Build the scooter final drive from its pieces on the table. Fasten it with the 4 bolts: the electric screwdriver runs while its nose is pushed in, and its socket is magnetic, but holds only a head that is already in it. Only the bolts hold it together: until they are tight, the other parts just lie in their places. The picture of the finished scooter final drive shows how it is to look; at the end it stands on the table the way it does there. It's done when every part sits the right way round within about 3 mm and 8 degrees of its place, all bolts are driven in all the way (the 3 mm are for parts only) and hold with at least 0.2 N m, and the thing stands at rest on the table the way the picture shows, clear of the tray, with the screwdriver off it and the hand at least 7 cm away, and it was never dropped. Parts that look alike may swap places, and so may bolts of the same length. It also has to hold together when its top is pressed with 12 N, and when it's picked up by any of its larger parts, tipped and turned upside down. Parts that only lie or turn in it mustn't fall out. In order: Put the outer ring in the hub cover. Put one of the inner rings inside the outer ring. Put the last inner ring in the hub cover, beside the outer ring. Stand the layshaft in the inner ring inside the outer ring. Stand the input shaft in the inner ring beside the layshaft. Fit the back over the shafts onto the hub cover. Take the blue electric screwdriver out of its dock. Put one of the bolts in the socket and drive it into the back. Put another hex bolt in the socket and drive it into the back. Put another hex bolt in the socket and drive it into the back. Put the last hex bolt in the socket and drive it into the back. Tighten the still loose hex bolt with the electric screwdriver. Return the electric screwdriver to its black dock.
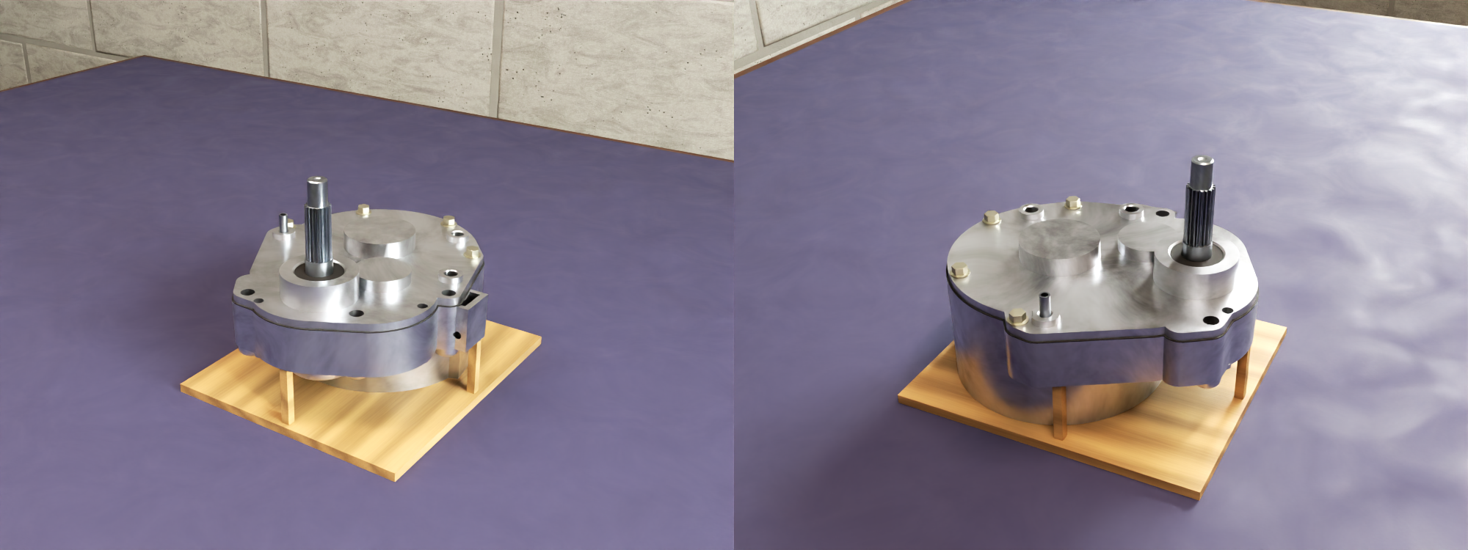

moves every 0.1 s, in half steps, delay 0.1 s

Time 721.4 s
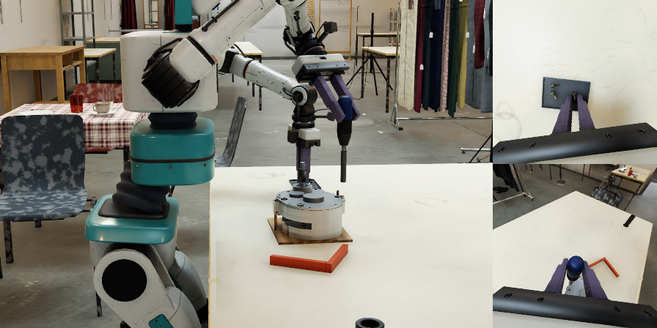C512 R557562655538570440416500446034e518486628 L540630767499600500536500407013e480538804

hold
hold
hold
hold
hold
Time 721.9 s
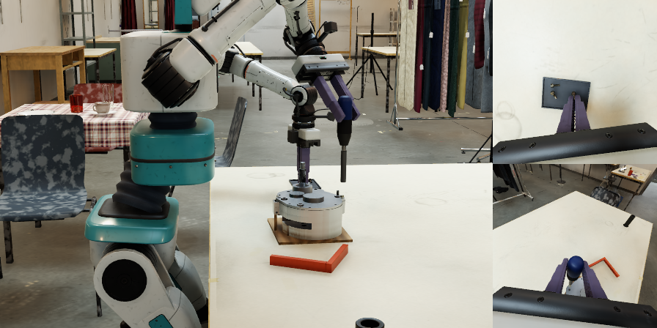C512 R557562655538570440416500446034e518486628 L540630767499600500536500407003e480538804

hold
hold
hold
hold
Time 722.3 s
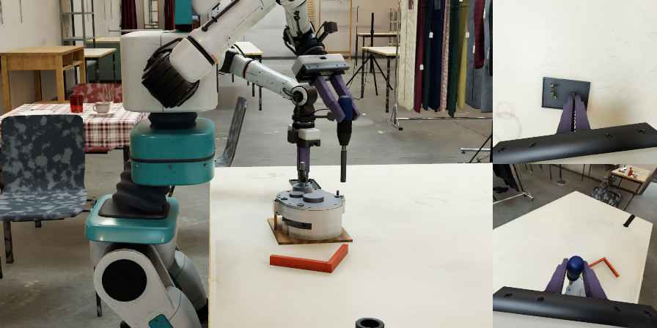C512 R557562655538570440416500446034e518486628 L540630767499600500536500407003e480538804

hold
hold
hold
hold
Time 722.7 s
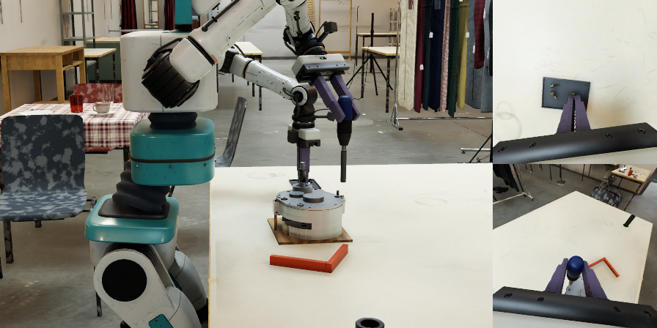C512 R557562655538570440416500446034e518486628 L540630767499600500536500407003e480538804

hold
hold
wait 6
R500498500
R505496494 L500496500
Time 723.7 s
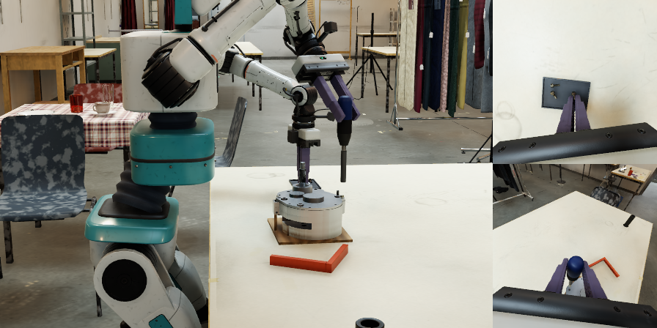C512 R557562655538570440416500446034e518486628 L540630767499600500536500407004e480538804

R511492489 L500490498500502500500
R522490478 L501482492496506500500
R531488467 L503474486494510501500
R541486454 L506464478490514501500
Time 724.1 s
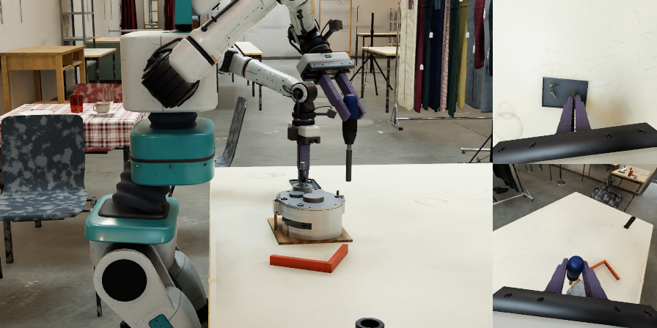C512 R561560652538570440416500446034e518485625 L540628766499600498533498406004e479537804

R547486448 L509458469486520501500
R545488452 L510458459484526500500
R538492459 L513462449480528498500
R527496472 L513468443480528498500
